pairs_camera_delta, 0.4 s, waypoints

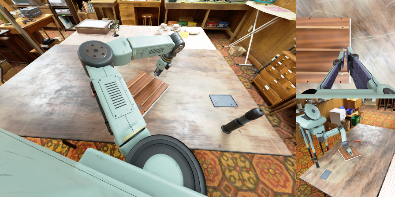R 58 -174 690, -30 37 88, 61 -63 47, 6. Base. Head 19 53. Camera 1287, 0 -60 -80

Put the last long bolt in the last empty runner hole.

position x=-60 y=-31 z=+21 rotation rx=-12.0 ry=+13.0 rz=-9.6 grip=-6
